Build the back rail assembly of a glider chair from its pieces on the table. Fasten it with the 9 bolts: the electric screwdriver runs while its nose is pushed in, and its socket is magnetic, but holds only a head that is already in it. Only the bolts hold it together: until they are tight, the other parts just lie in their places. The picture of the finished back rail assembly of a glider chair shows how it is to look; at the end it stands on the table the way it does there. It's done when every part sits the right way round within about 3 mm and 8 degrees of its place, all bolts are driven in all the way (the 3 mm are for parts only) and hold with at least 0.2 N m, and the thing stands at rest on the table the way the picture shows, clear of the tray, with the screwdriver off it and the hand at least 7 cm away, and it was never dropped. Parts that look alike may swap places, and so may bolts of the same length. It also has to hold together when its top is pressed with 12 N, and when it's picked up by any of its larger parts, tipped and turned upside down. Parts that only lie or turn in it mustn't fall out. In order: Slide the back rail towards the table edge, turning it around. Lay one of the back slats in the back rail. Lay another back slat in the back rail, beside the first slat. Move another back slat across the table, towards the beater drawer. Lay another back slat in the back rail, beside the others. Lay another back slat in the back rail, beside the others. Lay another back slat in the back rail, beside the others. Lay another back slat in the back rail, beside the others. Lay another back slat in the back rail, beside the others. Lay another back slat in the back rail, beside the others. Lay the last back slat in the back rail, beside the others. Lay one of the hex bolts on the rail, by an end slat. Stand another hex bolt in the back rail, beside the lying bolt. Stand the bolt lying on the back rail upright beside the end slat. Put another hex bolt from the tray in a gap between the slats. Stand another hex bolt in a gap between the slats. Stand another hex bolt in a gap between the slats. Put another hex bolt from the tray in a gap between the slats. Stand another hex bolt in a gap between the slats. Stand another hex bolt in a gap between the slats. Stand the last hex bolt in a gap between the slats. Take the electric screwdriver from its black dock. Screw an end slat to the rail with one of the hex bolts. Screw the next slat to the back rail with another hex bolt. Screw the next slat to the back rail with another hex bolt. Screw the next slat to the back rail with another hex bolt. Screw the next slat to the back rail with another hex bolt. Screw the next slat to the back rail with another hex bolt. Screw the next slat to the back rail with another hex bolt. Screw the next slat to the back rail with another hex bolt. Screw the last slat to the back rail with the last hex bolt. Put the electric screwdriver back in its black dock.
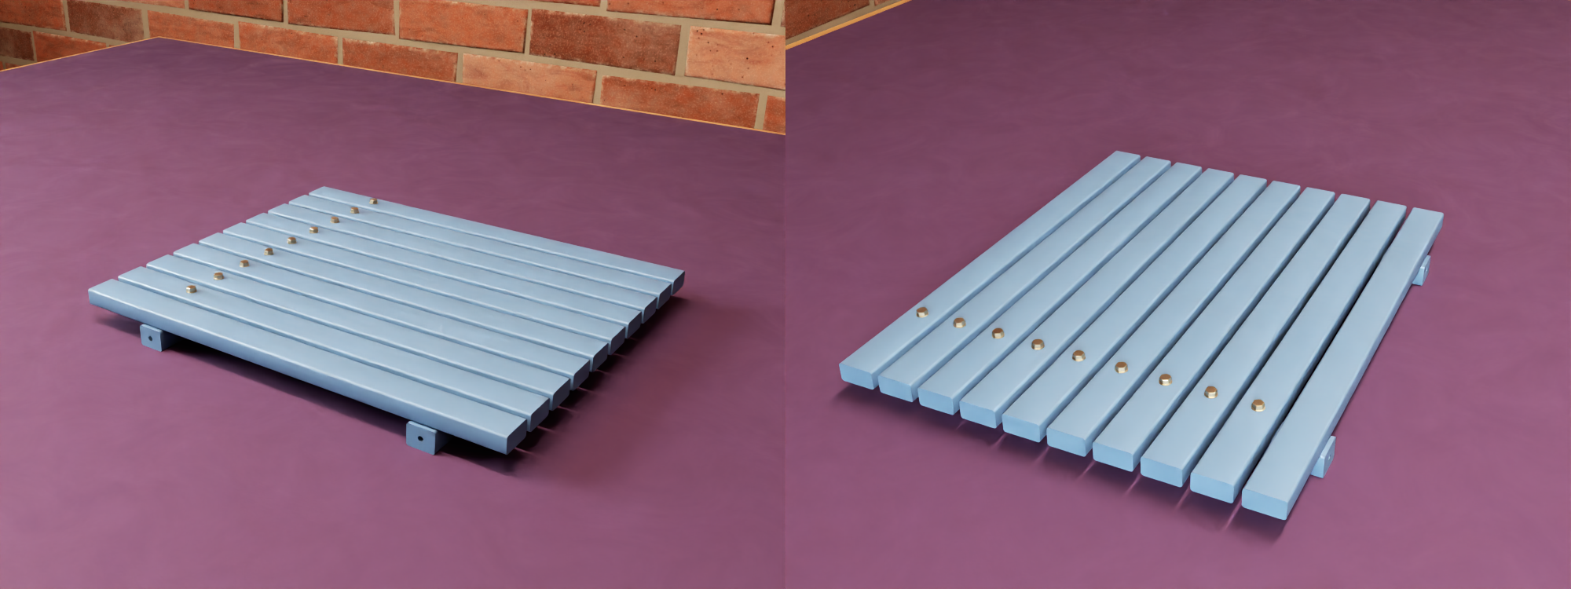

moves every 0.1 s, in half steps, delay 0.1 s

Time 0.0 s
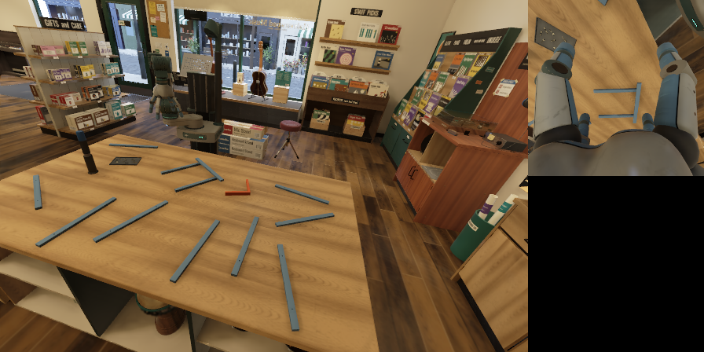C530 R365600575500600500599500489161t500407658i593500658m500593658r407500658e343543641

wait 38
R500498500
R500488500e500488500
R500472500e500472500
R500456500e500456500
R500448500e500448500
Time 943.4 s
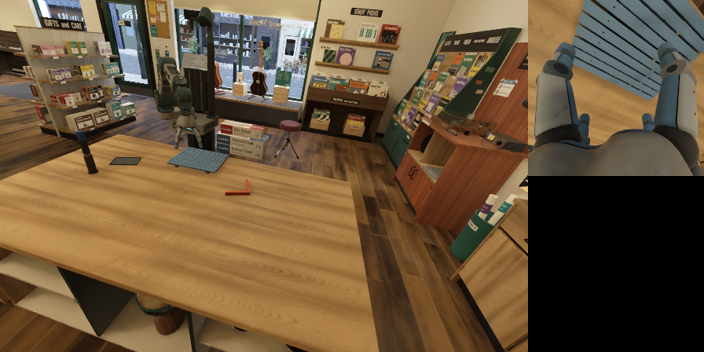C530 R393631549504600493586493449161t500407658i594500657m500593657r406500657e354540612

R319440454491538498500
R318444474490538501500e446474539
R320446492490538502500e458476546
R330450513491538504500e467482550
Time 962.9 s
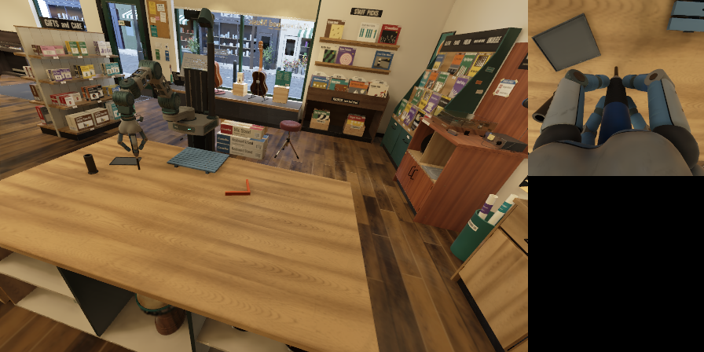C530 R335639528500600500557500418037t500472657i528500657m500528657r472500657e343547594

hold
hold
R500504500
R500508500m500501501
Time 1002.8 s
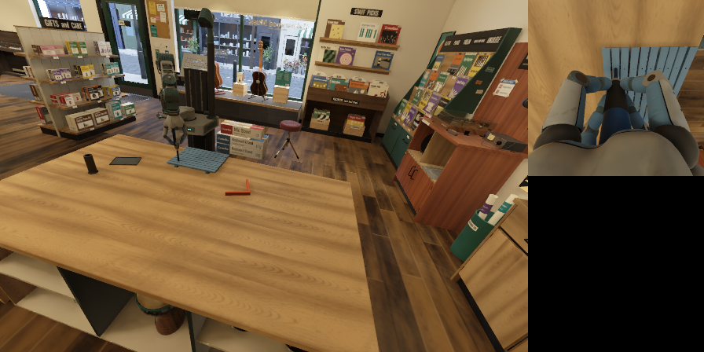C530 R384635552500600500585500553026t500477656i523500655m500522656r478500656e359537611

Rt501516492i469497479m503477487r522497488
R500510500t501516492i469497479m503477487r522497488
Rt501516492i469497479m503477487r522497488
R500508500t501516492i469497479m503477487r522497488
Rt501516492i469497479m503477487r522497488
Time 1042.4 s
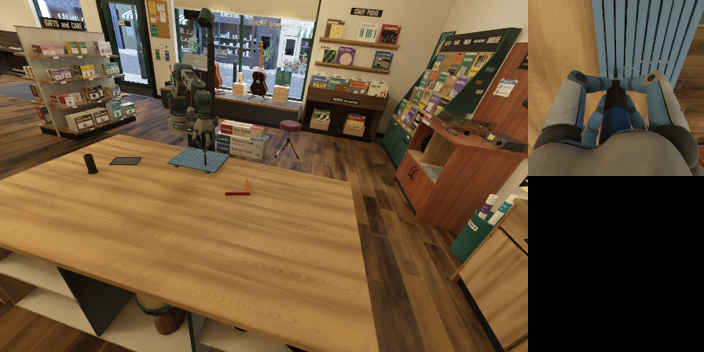C530 R427633546499600502585500552025t500477656i523500655m500522656r479500656e387546601

R498506500i472496483m499477487r527496483
R500508500i472496483m499477487r527496483
R500512500i472496483m499477487r527496483
R500512500i472496483m499477487r526496484
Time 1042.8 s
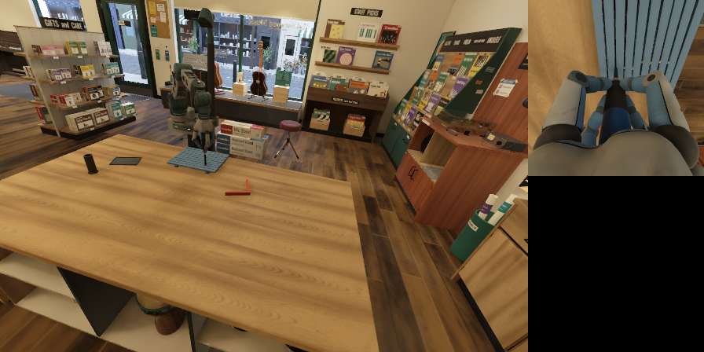C530 R427634546499600502585500552025t500477656i523500655m500522656r479500656e387546600

R500512500i472496483m499477487r526496484
Ri472496483m499477487r526496484
Ri472496483m499477487r526496484
Ri472496483m499477487r526496484
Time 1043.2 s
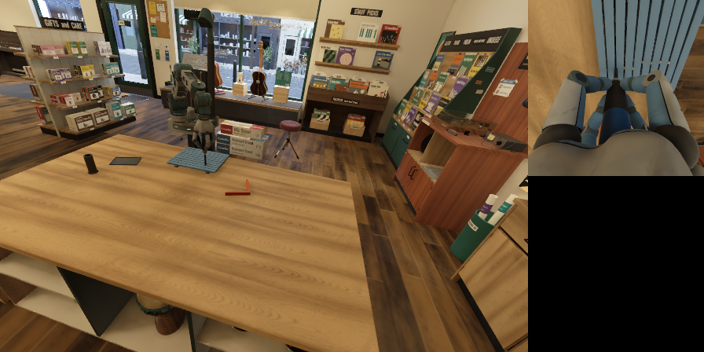C530 R427634546499600502585500552025t500477656i523500655m500522656r479500656e387547600

Ri472496483m499477487r526496484
Ri472496484m499477487r526496484
Ri472496484m499477487r526496484
Ri472496484m499477487r526496484
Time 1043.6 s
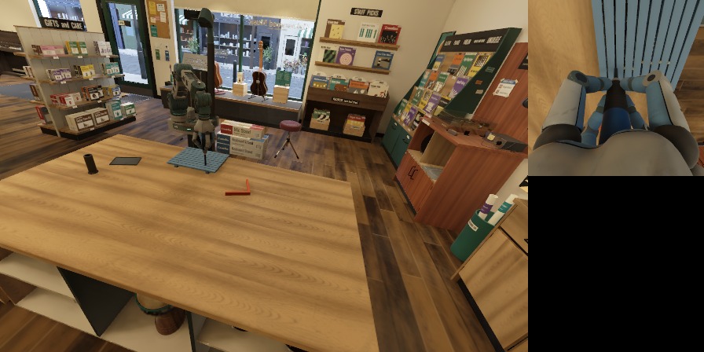C530 R427634546499600502585500552025t500477656i523500655m500522656r479500656e387547600

R498508500i472496483m499477487r527496484
R498502500i472496483m499477487r526496484
R500500500i472496483m499477487r526496484
R500504502i472496483m499477487r527496484
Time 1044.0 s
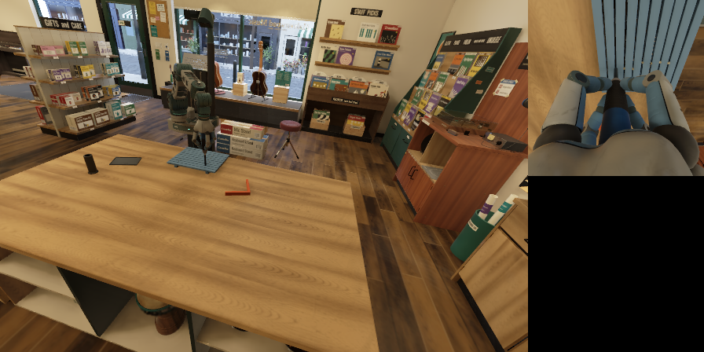C530 R427634546499600502585500552025t500477656i523500655m500522656r479500656e387546600

R500508502i472496483m499477487r527496484
Ri472496483m499477487r527496484
Ri472496483m499477487r527496484
Ri472496483m499477487r527496484
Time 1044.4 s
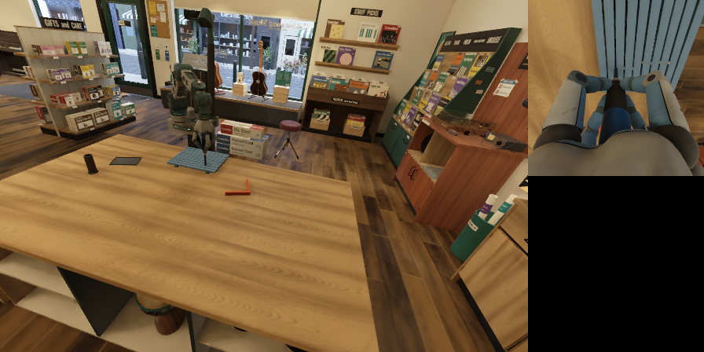C530 R427634546499600501585500552025t500477656i523500655m500522656r479500656e387546600

Ri472496483m499477487r527496484
Ri472496483m499477487r527496484
Ri472496483m499477487r527496484
Ri472496483m499477487r527496484
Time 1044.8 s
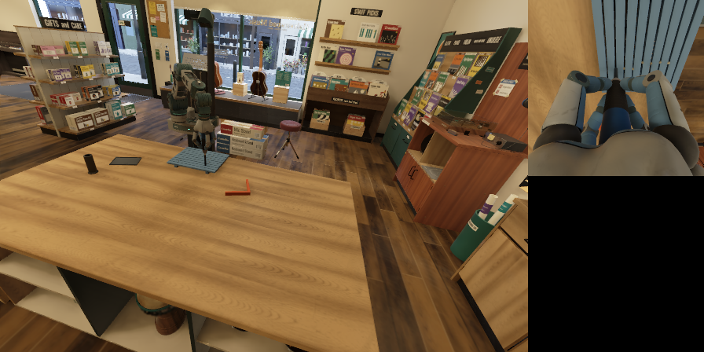C530 R427634546499600502585500552025t500477656i523500655m500522656r479500656e387546600

Ri472496483m499477487r527496484
Ri472496483m499477487r527496484
R500504500i472496483m499477487r527496484
R500496500i472496483m499477487r527496484
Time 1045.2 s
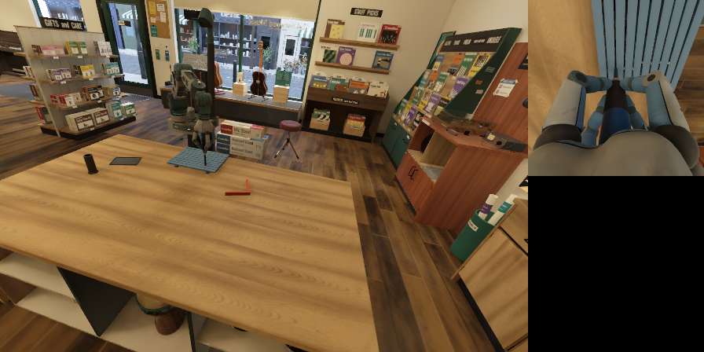C530 R427634546499600502585500552025t500477656i523500655m500522656r479500656e387546600

R500486500i472496483m499477487r527496484
R500476500i472496483m499477487r527496484
R499466502i472496483m499477487r527496484
R489466507i472496483m499477487r527496484
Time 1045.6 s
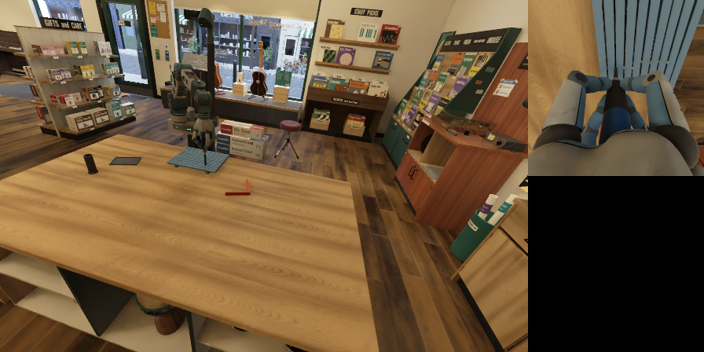C530 R427631546499600502585500552025t500477656i523500655m500522656r479500656e387545601

R474472513i472496483m499477487r527496483
R447482526i472496483m499477487r527496484
R424492540i472496483m499477487r527496484
R411498546i472496483m499477487r527496484
